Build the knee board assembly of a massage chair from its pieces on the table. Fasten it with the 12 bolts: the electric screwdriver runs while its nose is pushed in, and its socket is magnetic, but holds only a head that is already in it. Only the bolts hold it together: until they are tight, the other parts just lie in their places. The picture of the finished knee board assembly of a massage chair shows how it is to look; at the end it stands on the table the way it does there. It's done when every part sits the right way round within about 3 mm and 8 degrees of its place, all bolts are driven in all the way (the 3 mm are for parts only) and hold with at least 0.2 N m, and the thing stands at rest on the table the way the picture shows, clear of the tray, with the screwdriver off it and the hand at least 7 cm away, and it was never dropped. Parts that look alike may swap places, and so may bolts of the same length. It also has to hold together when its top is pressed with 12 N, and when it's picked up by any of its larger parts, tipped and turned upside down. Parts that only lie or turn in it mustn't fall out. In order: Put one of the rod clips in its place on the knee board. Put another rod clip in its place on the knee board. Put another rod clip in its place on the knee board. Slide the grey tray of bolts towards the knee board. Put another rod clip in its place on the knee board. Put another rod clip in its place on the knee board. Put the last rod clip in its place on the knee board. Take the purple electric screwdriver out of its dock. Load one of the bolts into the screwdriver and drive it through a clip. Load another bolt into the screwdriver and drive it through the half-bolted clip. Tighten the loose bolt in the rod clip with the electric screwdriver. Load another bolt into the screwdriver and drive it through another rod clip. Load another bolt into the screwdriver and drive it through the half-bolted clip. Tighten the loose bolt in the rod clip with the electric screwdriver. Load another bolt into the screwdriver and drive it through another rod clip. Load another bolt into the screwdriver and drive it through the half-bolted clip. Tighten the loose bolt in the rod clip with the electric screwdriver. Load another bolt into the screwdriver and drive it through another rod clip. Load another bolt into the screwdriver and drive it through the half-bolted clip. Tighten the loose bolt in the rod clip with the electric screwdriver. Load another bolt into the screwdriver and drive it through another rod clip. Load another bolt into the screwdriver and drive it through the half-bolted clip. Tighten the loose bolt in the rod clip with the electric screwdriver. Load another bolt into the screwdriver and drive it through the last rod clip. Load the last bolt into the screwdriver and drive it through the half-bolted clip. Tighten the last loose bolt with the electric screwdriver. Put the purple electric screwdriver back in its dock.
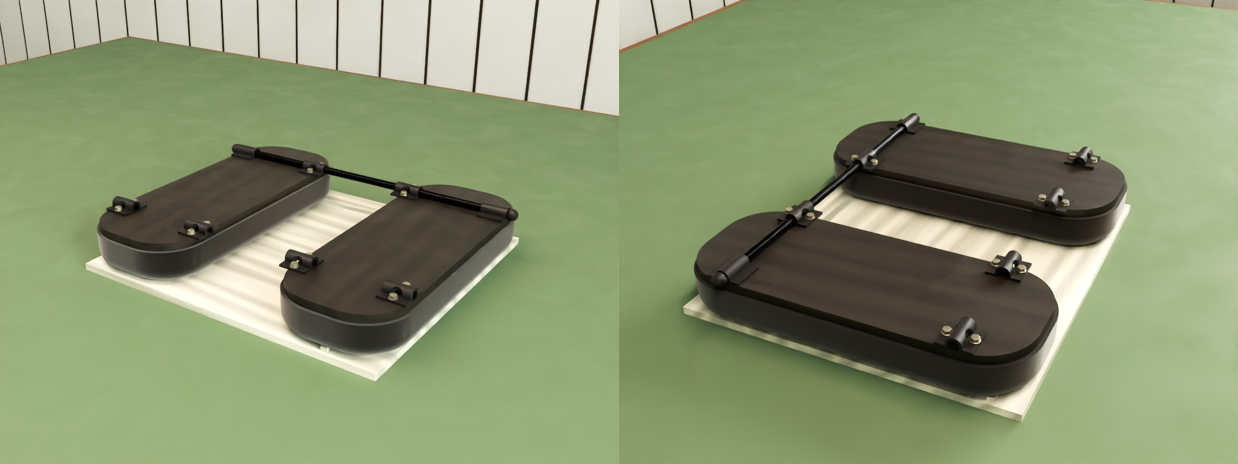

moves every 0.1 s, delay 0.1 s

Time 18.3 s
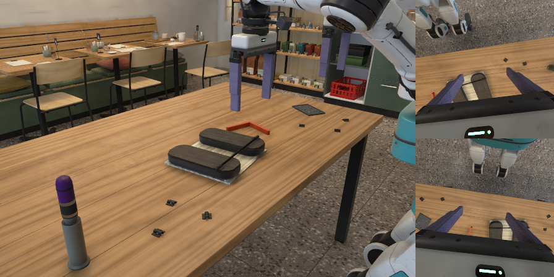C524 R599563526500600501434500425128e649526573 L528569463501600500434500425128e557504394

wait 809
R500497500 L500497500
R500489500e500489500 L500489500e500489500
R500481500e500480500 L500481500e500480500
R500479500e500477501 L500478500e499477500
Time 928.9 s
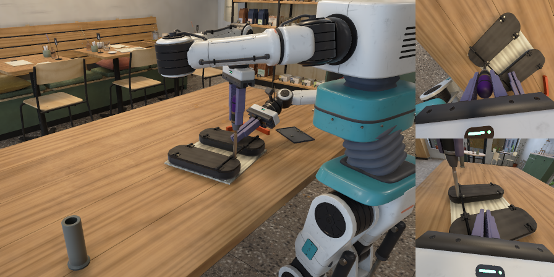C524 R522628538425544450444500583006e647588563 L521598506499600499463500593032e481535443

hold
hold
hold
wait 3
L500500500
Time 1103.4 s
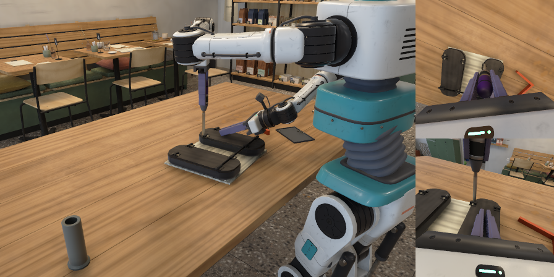C524 R512628556419544539544499590007e621568571 L494598553499600499517501599032e487535480

L502501500501500500500
L503501499
L502501499
L500501499
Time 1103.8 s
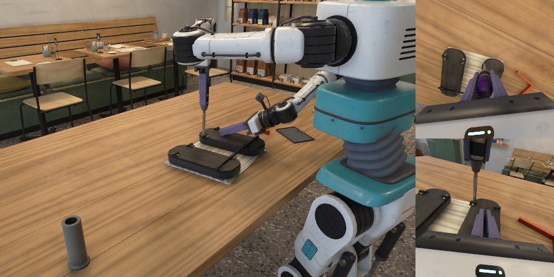C524 R512628556419544539544499590007e621568571 L495598553497600500517500599032e487535479

L498501499
L497501499
L498501500
L499501501
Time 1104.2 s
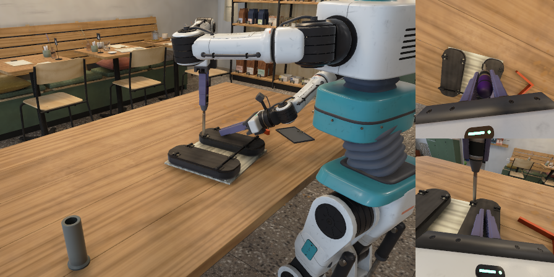C524 R512628556419544539544499590007e621568571 L494598553499600501517500599032e487535478

L500500502
hold
hold
hold
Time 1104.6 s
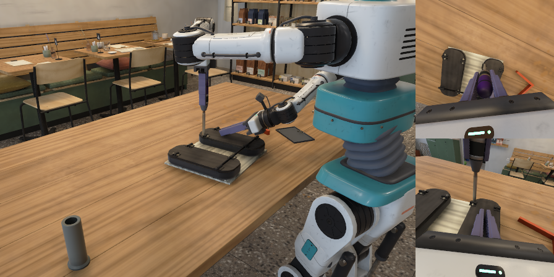C524 R512628556419544539544499590007e621568571 L494598553499600500517500599032e487535479

hold
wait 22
L500501500
L500502500
L500503500
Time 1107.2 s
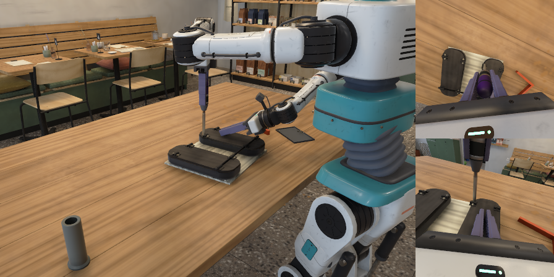C524 R512628556419544539544499590007e621568571 L495598553498600500517500599032e487535479

L500505500
hold
hold
L500504501
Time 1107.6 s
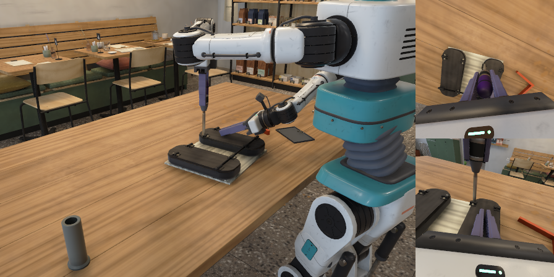C524 R512628556419544539544499590007e621568571 L495598553498600500517500599032e487536479

hold
hold
L500504500
hold
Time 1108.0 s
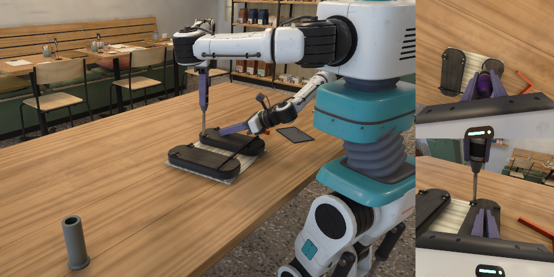C524 R512628556419544539544499590007e621568571 L495598553498600500517501599032e487536479

L500505500
hold
hold
hold
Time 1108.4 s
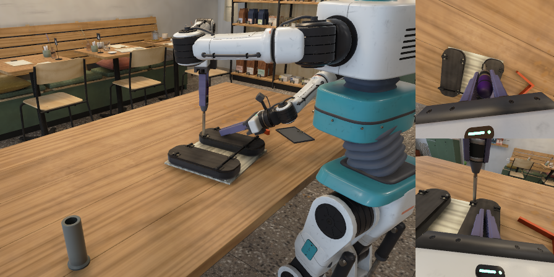C524 R512628556419544539544499590007e621568571 L495598553498600500517500599032e487536479

L500505500
hold
hold
hold
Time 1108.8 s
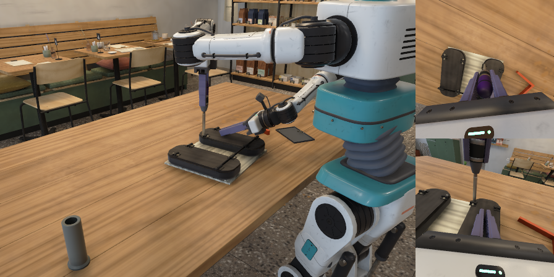C524 R512628556419544539544499590007e621568571 L495598553498600500517500599032e487536479

hold
L500505501
hold
hold
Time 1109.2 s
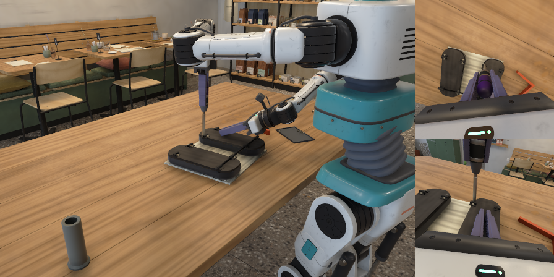C524 R512628556419544539544499590007e621568571 L495599553498600500517501599032e487536479

hold
hold
hold
L500505500
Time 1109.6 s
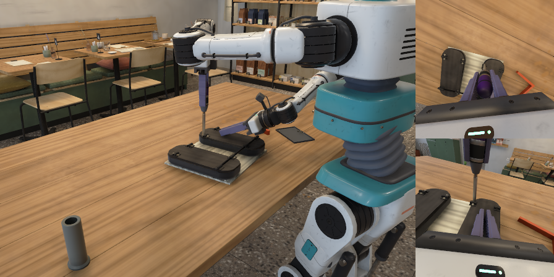C524 R512628556419544539544499590007e621568571 L495599553498600500517501599032e487536479

hold
hold
hold
L500505501
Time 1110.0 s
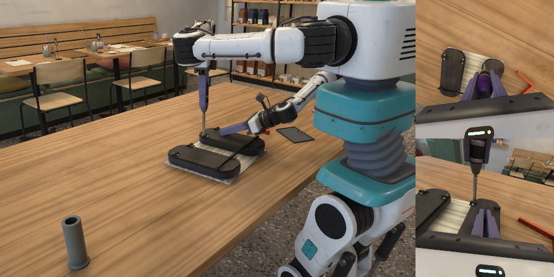C524 R512628556419544539544499590007e621568571 L495599553498600500517500599032e487536479

hold
hold
hold
L500505500
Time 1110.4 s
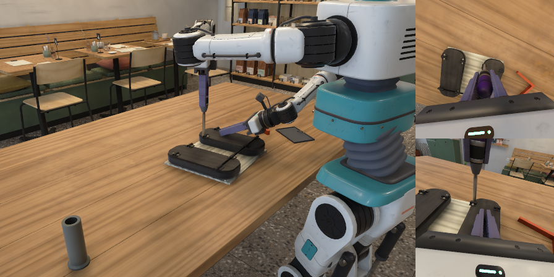C524 R512628556419544539544499590007e621568571 L495599553498600500517501599032e487536479

hold
hold
hold
hold
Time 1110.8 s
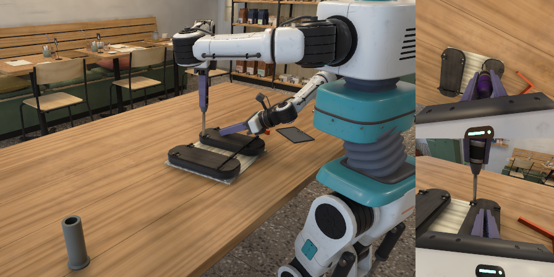C524 R512628556419544539544499590007e621568571 L495599553498600500517500599032e487536479

hold
hold
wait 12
L500500501
L500493501
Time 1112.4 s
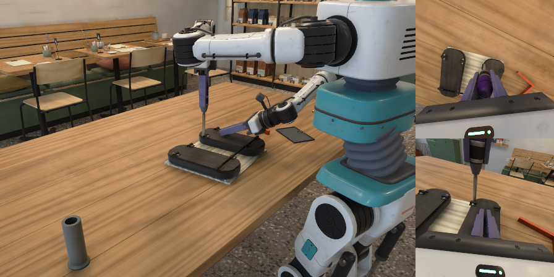C524 R512628556419544539544499590007e621568571 L495599553498600500517501599032e487536479

L504488499
L512484496
L515487493e498493496
L511492494
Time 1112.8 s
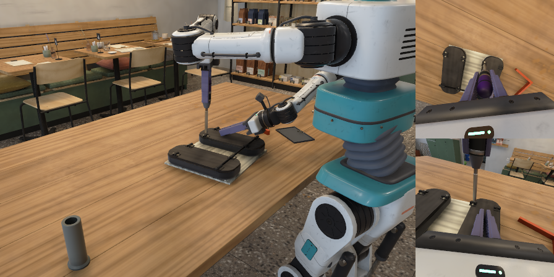C524 R512628556419544539544499590007e621568571 L499594551498600500517500599032e486534478

L507496497
hold
hold
hold
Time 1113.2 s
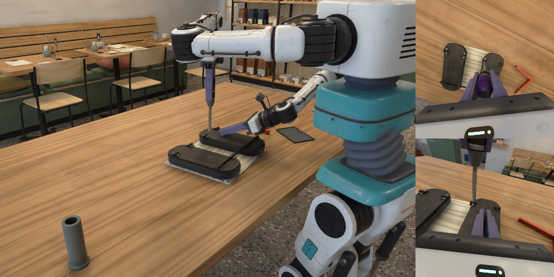C524 R512628556419544539544499590007e621567571 L500593550498600500517500599032e486533478

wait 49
L499500500500498500500
L498502500500490500500
L496505500500483500500
L497506500500482500500
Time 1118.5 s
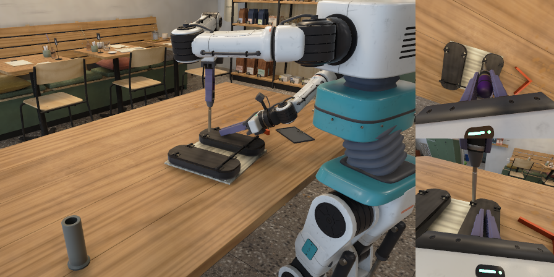C524 R512628556419544539544499590007e621567571 L500594550498600500507500600032e486534477

L498506500500486500500
L499506500500492500500
L499505500
L499504500
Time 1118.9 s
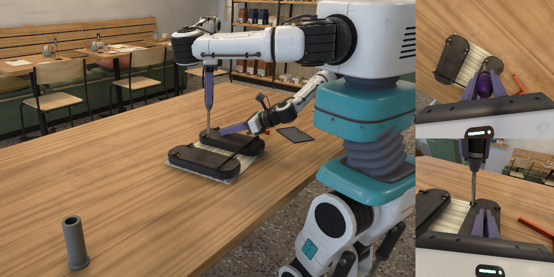C524 R512628556419544539544499590007e621567571 L499596550498600500490500599032e486535477

L500503500
L499501500
L498501501
L497501501
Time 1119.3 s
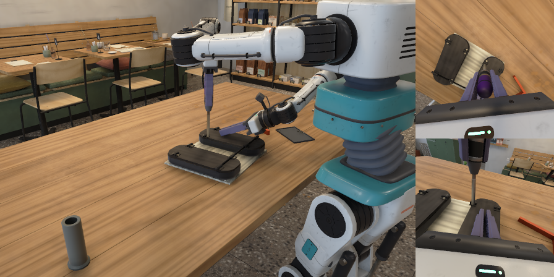C524 R512628556419544539544499590007e621567571 L499597550498600500490500599032e486536477

L497501501500499500500
L499500500501496500500
L500499499501493501500
L501498498500490501500
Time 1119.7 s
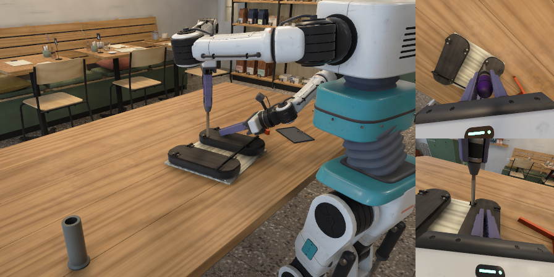C524 R512628556419544539544499590007e621567571 L498598550499600500486500599032e486536477

L501498498500490500500
L501499499500498500500
L501499501499508500500e501496503
L501499503499514500500
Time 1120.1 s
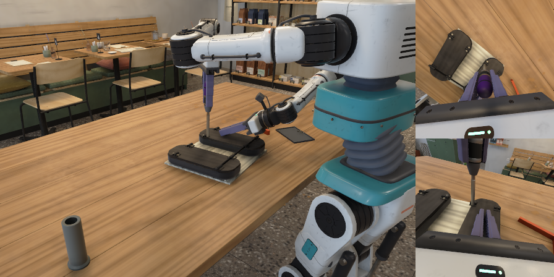C524 R512628556419544539544499590007e621567571 L499598550498600500479499598032e486536477

L501499503499517500500
L500499502500516499500
L500499500501511499500
L500499499501500499500
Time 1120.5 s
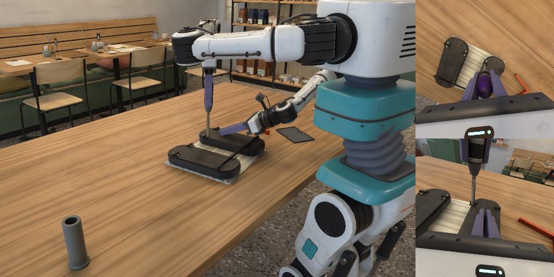C524 R512628556419544539544499590007e621567571 L499598550498600499501501600032e486536477

L500499500501490500500
L500499500500491500500
hold
hold
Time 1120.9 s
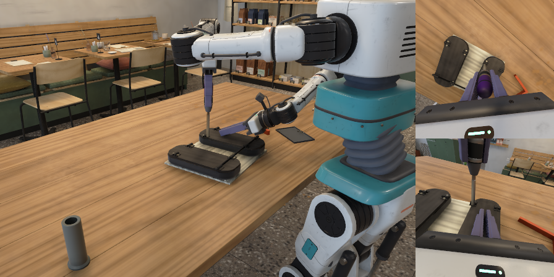C524 R512628556419544539544499590007e621567571 L499598550498600500493500600032e486536477

hold
hold
hold
hold
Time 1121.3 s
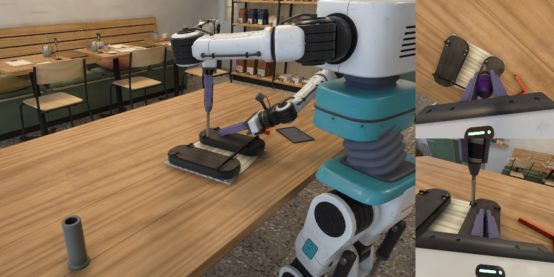C524 R512628556419544539544499590007e621567571 L499598550498600500493500600032e486536477

hold
hold
hold
hold
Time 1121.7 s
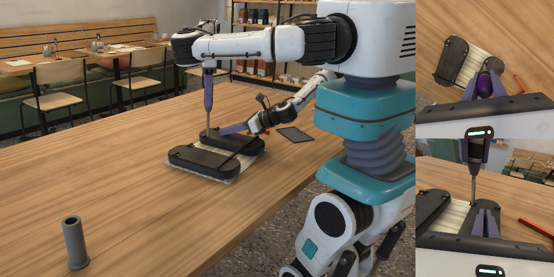C524 R512628556419544539544499590007e621567571 L499598550498600500493500600032e486536477

hold
hold
hold
hold
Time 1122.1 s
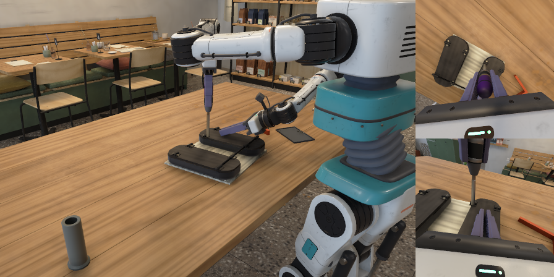C524 R512628556419544539544499590007e621567571 L499598550498600500493500600032e486536477

L500501500
L500503500
L500504501
L500505501
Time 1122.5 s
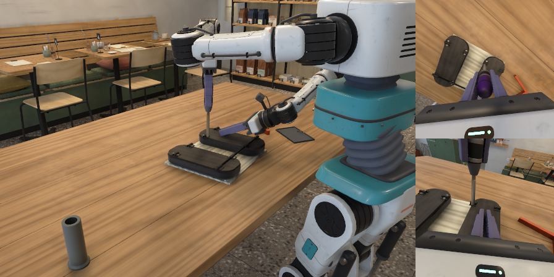C524 R512628556419544539544499590007e621567571 L499598550498600500493500600032e487536477

L500505500
hold
hold
hold
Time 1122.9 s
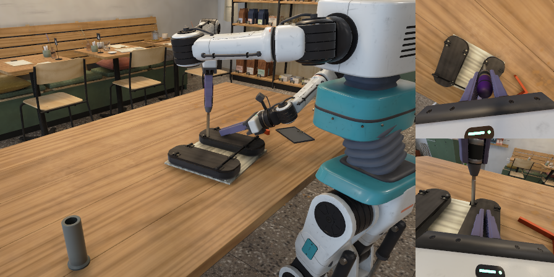C524 R512628556419544539544499590007e621567571 L499598550498600499493500600032e487536477

hold
L499505500
hold
hold
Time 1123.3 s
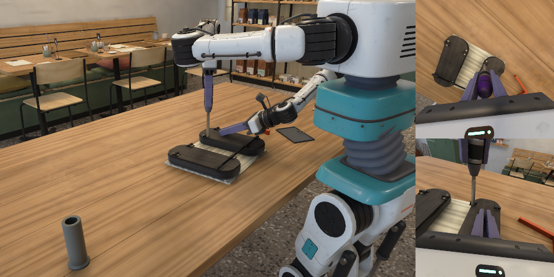C524 R512628556419544539544499590007e621567571 L499599550498600499493500600032e487536477

hold
hold
hold
L500505500
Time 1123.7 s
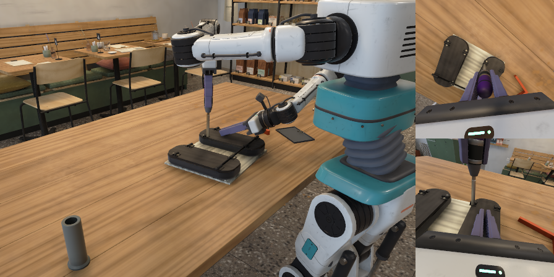C524 R512628556419544539544499590007e621567571 L499599550498600500493500600032e486536477

hold
hold
hold
hold
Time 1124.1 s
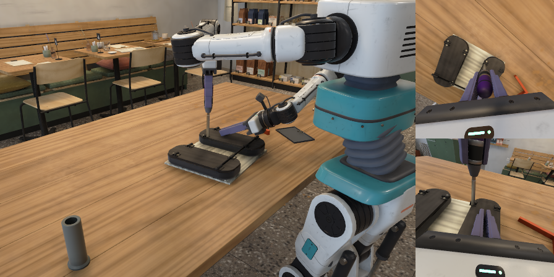C524 R512628556419544539544499590007e621567571 L499599550498600500493500600032e487536477

L500505500
hold
hold
L500505500
